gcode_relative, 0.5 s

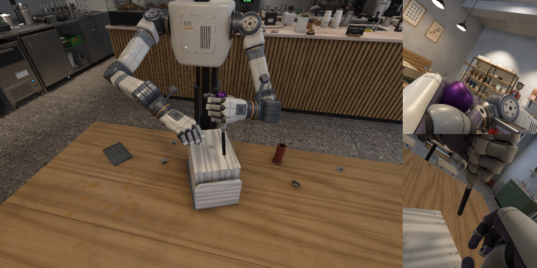R 615 96 267, 10 32 -94, 33 88 33, 4, tips 18 33 106, 19 61 108, 7 44 74, -10 40 66, -21 39 60. L 549 114 396, -18 -97 -13, -87 22 -43, 0, tips 36 -63 103, 20 -34 73, 6 -34 72, -9 -31 65, -21 -30 62. Base. Camera 1101 232 712, -77 -17 -62, -22 98 0

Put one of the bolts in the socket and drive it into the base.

T1 G91 G1 X0.2 Y7.2 Z0.7 A0.0 B-0.5 C-0.4 S3.8
T2 G91 G1 X62.8 Y40.6 Z26.8 A-6.5 B12.2 C14.0 S0.0
